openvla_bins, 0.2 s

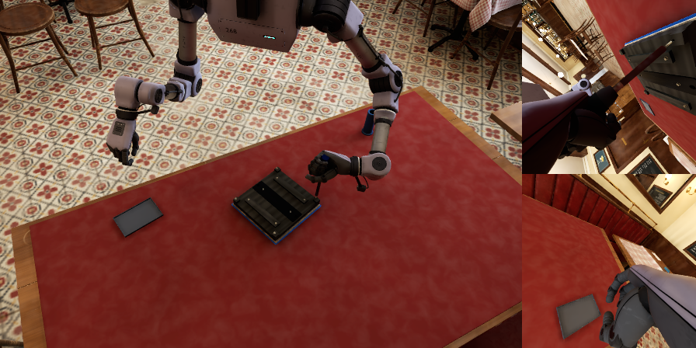R -411 -47 1302, -1 64 77, -30 74 -61, 5, tips 15 32 108, 22 61 109, 5 44 74, -11 40 66, -27 38 59. L 147 11 1289, -84 43 -32, 53 57 -63, 0, tips 34 -64 103, 21 -39 66, 5 -38 66, -11 -33 62, -26 -31 59. Base. Camera 1205, 0 -64 -77

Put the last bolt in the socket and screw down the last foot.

128 128 128 128 128 128 14 128 128 128 128 128 128 128 128 128 128 128 128 128 128 128 128 129 130 128 128 128 0 128 128 128 128 128 128 128 127 127 128 128 128 128 128 128 128 128 128
